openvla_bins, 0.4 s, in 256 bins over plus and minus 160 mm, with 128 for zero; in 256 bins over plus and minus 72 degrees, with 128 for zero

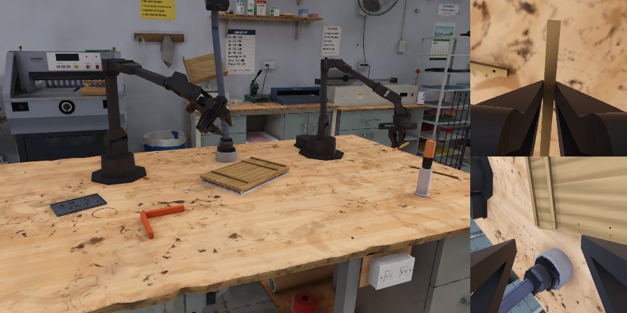R -35 -102 1266, 49 53 69, -50 82 -27, 45. L 711 -44 1487, 10 98 19, -72 -6 70, 6. Camera 1230, 1 -96 -29

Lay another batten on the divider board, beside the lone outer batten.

128 128 128 128 128 128 175 97 136 81 126 180 134 0
